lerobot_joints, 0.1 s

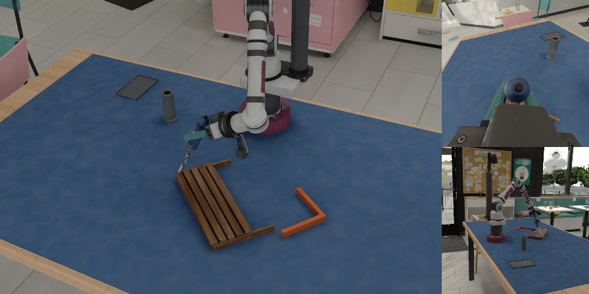R joints -22 40 103 -78 95 134, 356 -56 163, -10 -84 -53, -95 24 -21, 30. Camera 1446 665 1130, -68 -40 -61, -46 88 -6
{"j1.pos": -21.5, "j2.pos": 40.4, "j3.pos": 103.0, "j4.pos": -78.5, "j5.pos": 94.8, "j6.pos": 133.7, "grip.pos": 37}

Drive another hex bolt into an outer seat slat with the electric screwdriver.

{"j1.pos": -24.3, "j2.pos": 42.7, "j3.pos": 102.3, "j4.pos": -80.9, "j5.pos": 98.6, "j6.pos": 136.3, "grip.pos": 1}
